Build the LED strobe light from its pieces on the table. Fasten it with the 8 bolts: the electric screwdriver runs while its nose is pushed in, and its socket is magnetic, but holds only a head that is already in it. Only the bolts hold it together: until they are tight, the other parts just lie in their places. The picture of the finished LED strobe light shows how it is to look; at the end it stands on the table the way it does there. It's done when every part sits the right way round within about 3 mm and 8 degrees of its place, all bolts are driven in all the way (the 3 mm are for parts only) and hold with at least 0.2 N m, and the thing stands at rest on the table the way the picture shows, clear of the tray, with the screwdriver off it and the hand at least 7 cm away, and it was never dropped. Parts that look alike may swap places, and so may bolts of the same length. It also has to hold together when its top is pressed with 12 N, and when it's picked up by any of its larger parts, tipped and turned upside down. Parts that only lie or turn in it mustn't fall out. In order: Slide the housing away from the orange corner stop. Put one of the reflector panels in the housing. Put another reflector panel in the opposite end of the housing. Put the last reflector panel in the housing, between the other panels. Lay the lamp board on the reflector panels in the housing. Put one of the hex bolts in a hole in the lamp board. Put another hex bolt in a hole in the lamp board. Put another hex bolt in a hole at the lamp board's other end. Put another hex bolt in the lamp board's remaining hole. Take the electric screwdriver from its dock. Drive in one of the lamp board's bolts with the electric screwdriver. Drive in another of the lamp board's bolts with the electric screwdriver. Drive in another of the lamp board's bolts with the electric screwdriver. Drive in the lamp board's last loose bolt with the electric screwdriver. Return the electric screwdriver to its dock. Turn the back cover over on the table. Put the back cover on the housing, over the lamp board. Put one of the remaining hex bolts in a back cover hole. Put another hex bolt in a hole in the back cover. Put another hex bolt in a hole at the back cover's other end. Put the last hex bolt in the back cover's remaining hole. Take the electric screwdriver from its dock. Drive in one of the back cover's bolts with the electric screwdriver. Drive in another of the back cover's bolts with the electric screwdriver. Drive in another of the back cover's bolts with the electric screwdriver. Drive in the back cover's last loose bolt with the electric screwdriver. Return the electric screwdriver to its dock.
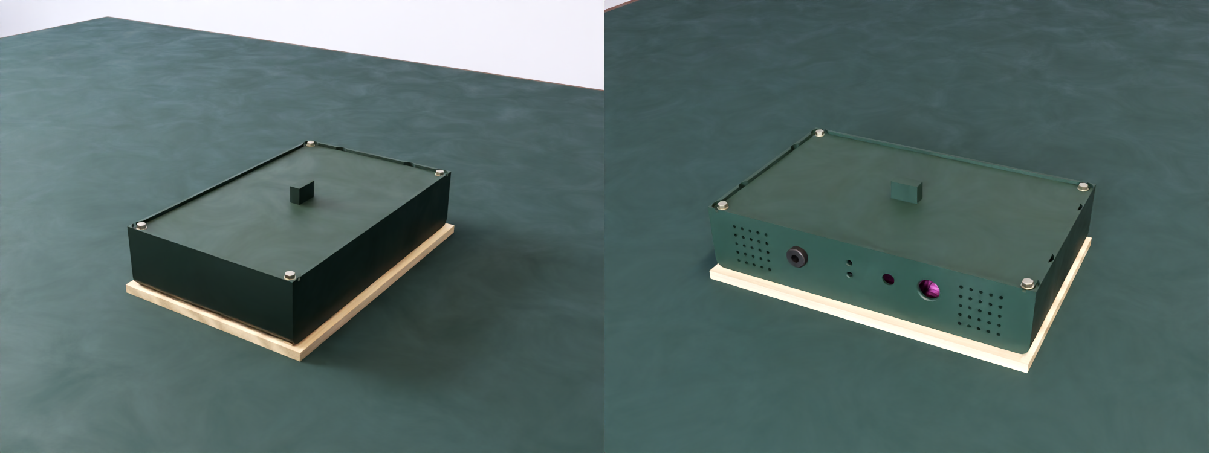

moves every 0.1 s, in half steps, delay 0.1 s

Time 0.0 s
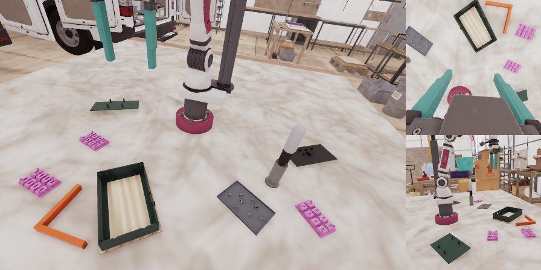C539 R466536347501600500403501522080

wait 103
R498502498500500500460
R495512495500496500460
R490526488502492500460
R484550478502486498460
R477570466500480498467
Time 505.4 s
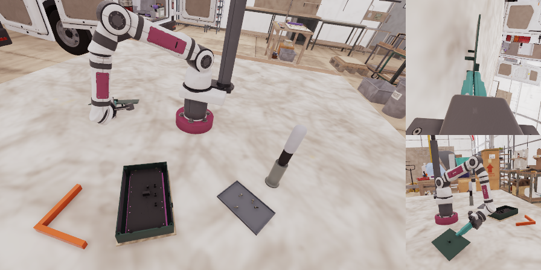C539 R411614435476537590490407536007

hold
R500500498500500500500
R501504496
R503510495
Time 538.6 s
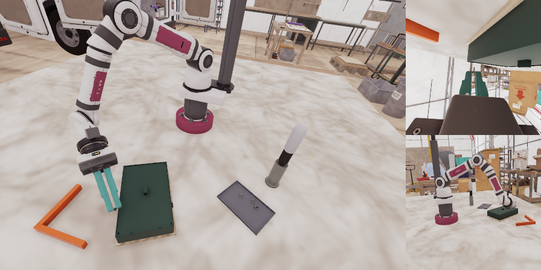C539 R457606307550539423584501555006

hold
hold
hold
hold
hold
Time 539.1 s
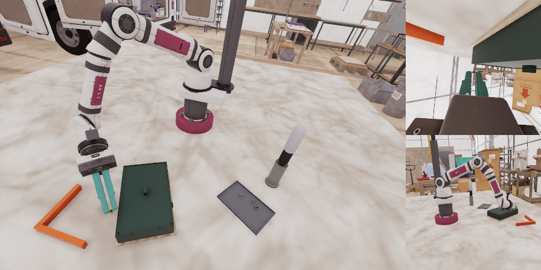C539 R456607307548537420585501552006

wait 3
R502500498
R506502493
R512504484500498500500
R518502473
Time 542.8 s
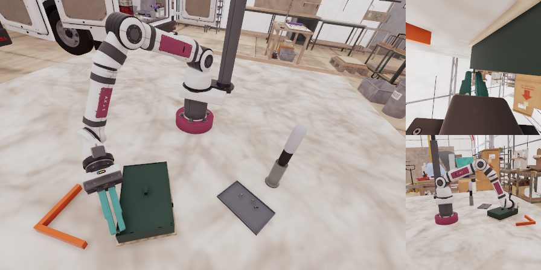C539 R463611297549536420585501552006

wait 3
R500500500500500500514
R500500500500500500506
hold
hold
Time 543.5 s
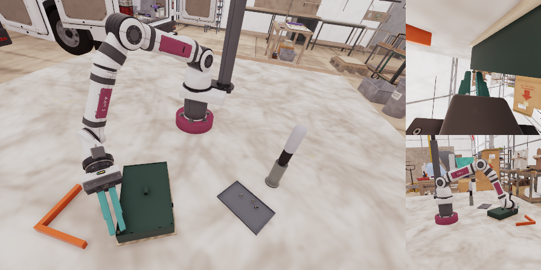C539 R463611297549536421585501553012

hold
R500496502
R499490504
R497484505
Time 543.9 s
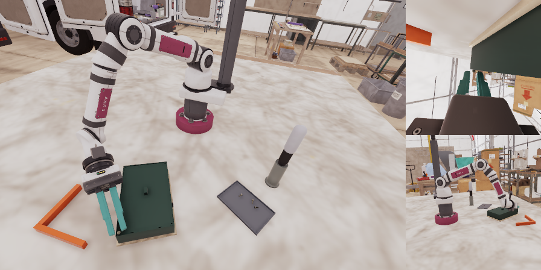C539 R463610297549536420585501552012

R494478509
R494478509
R494482507
R497488503
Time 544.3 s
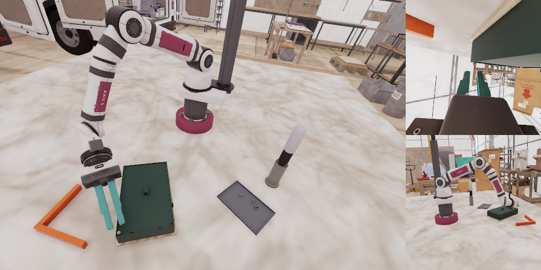C539 R462607299548536420585501552012

hold
hold
hold
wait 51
R502500500500498500505
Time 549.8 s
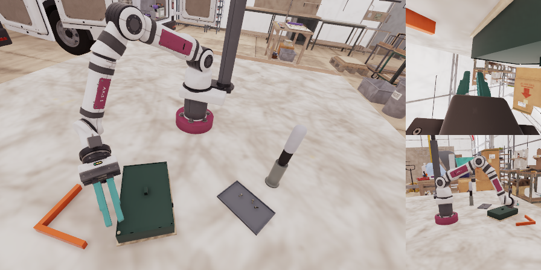C539 R462605299549536421585501553012

R512498503503494503500
R527494508507486506500
R551490518512474509497
R574488529515462514500
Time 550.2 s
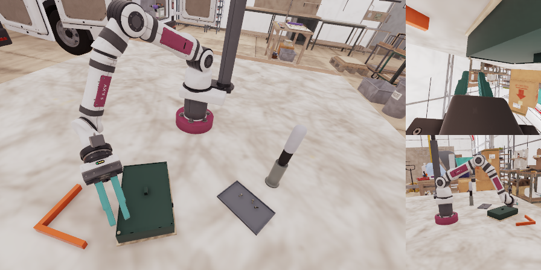C539 R466604300553540425581502558017

R592492539520452521500
R605498546523446526500
R608504548522444529500
R608508548520442531500
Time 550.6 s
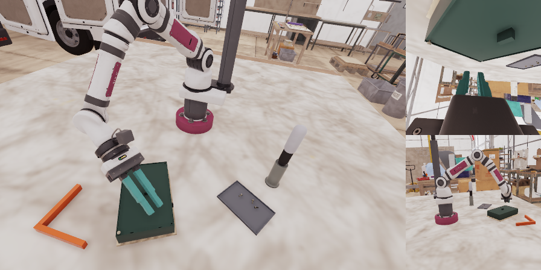C539 R485603308566558452558502582014

R604510550518444531500
R600512549513444532500
R596516548510446531500
R594522547507448532500
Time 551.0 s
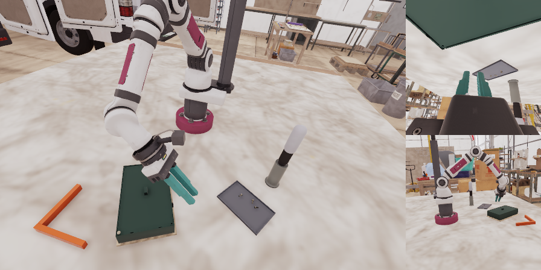C539 R506606318562577485521502598014

R596524548505448532500
R596526548501448531500
R593528543497450530500
R586530537495454530500
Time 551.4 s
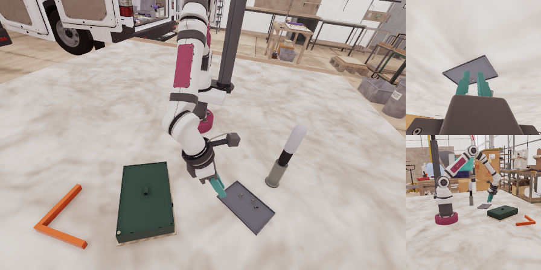C539 R528611328541591507481501598014

R575532531494460525500
R561534528493466521500
R542530522495474513500
R526526514496484507500
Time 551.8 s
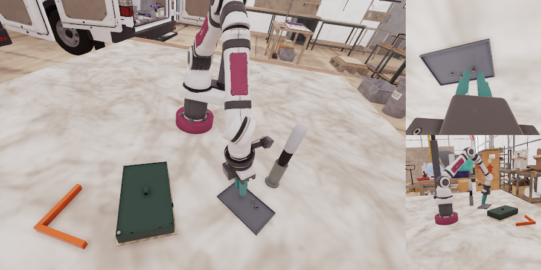C539 R540617334524596511458500591014

R513518507497492503500
R506512501
hold
hold
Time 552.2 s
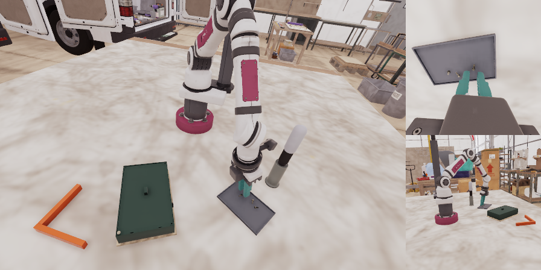C539 R543621335521597511454500589014

hold
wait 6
R500502500
R500506502
R500508502
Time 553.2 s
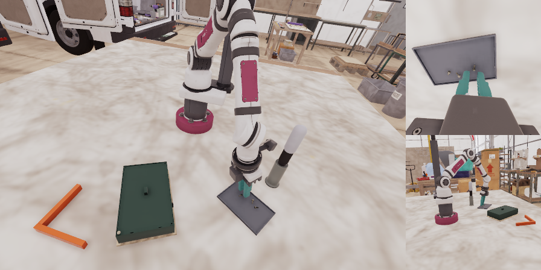C539 R543621335521597511454500589014

R500512500
R502512498
R502512500
R502508500
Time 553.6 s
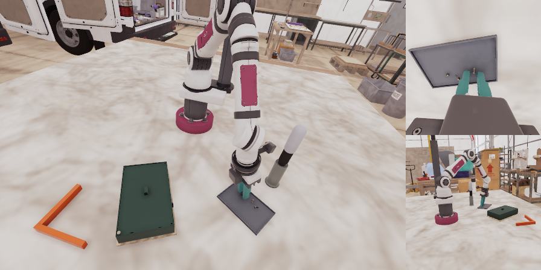C539 R543623335521597511454500589014

R500506500
R500504498
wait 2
R500502500500500500486
hold
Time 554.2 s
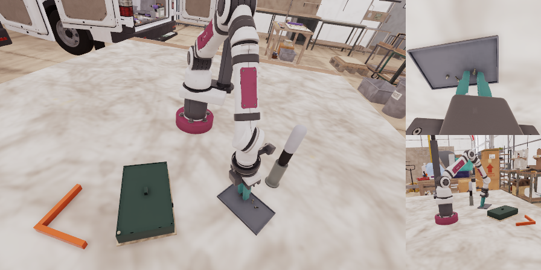C539 R543624335521597511454500589014

hold
hold
hold
R500498500
R498494500
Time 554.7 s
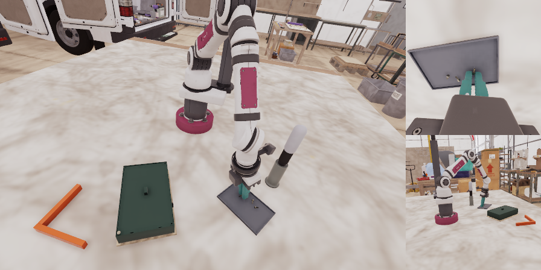C539 R543624335521597511454500589006

R498486500
R498480502
R500482502
R500490502
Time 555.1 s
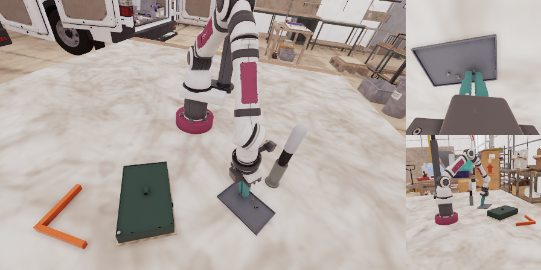C539 R543621335521597511454500589006

hold
R500498500
hold
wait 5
R502500500500494500500
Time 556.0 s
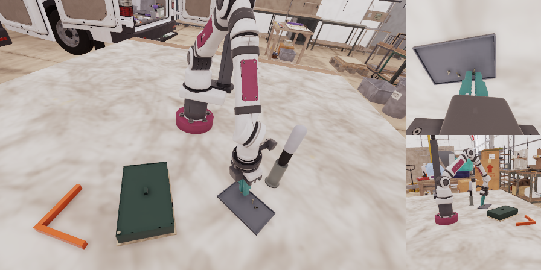C539 R543621335521597511454500589006

R502500500498484500500
R502502500498470500500
R502502502498456502500
R501502504498444502500
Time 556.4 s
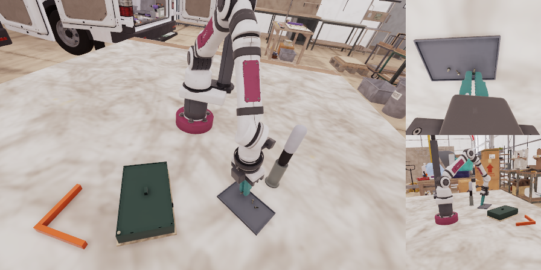C539 R543621335520597513441501580006

R499502504498438502500
R500502502500438500500
R498502502500438500500
R496504501502438500500
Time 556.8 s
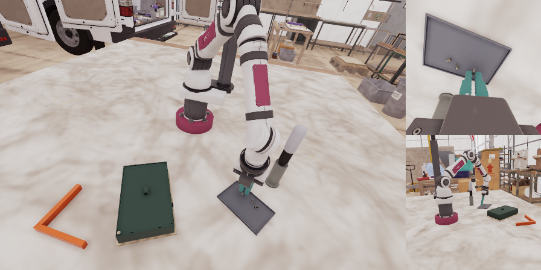C539 R543621336512597519412501548006

R494502501502440502500
R494504501502450502500
R496506501502464500500
R496510499502480500500
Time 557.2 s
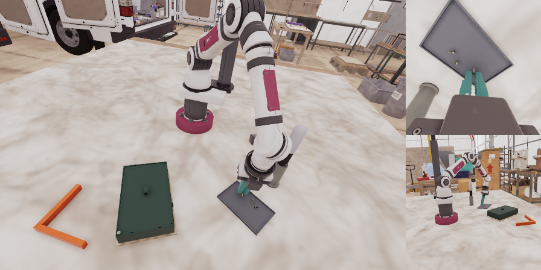C539 R542622336503597524401500510006

R498514500
R500512500
R500508500
hold
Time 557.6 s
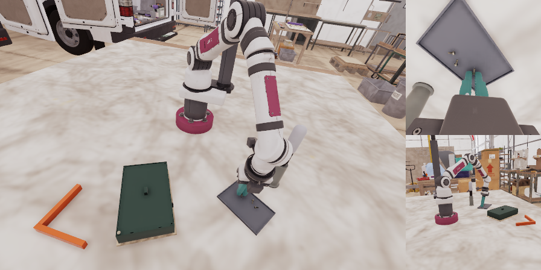C539 R542624336501597524400500505006

R500502500500500500514
R500500500500500500505
hold
hold
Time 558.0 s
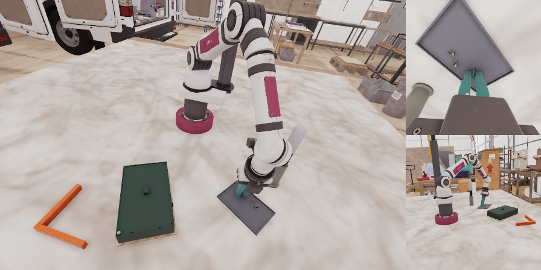C539 R542624336501597524400500505011

hold
R500498500
R500494500
R502488500
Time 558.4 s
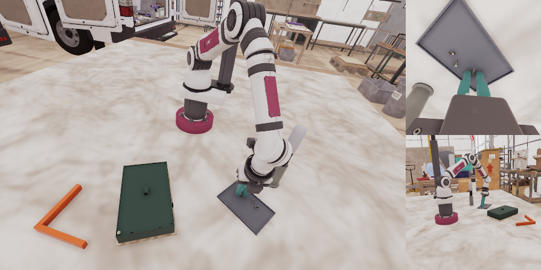C539 R542624336501597524400500505011

R502484502
R500484502
R498488502
R498494500
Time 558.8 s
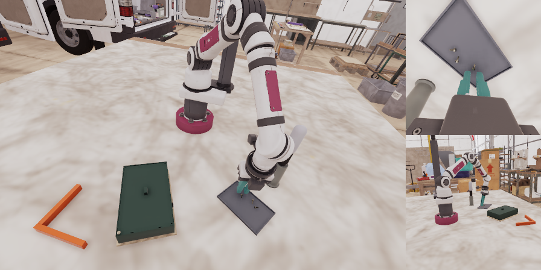C539 R542621337501597524400500505011

hold
hold
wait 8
R500500500500500500503
R500498502498500500500
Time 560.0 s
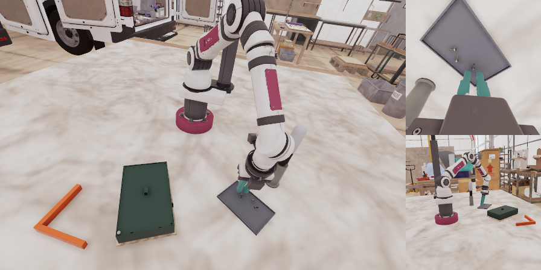C539 R542621336501597524400500505011

R499496504494504501500
R501492504485508503500
R501492504476514505500
R502492502470516506500
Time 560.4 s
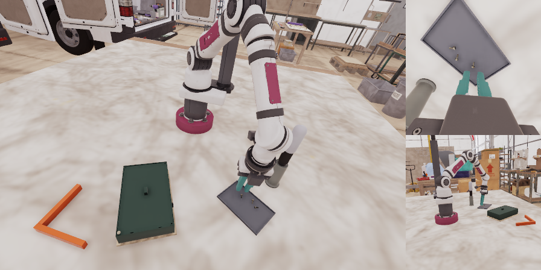C539 R542620337501599517400500509014

R500494498468518505500
R503500495472514504500
R506506493481510502500
R505510495490506500500
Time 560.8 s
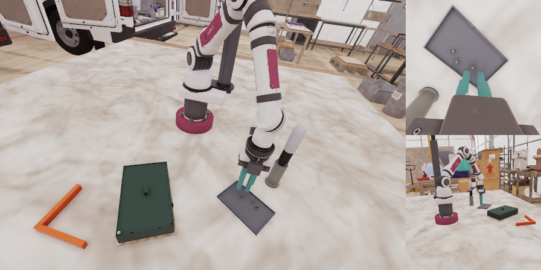C539 R542619337499600496402499520014

R500510498
R498508498
hold
hold
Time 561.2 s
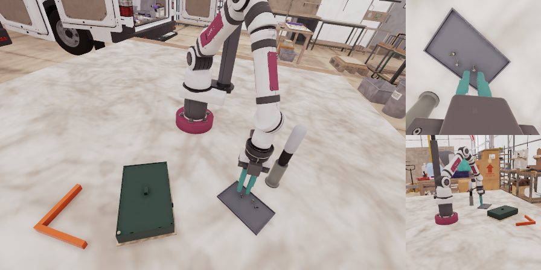C539 R542621336499600494402500522014

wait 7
R500504502
R498508502500498500500
R498512502500496500500
R500512500500496500500
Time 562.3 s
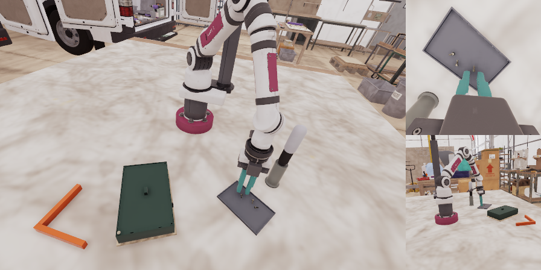C539 R542622336499600494402500521014

R500514500
R500512500498498500500
R500508500
R502504500
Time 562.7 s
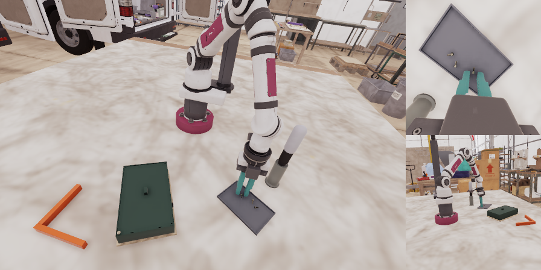C539 R542625336499600493402500519014

hold
hold
R500502500500500500486
hold
hold
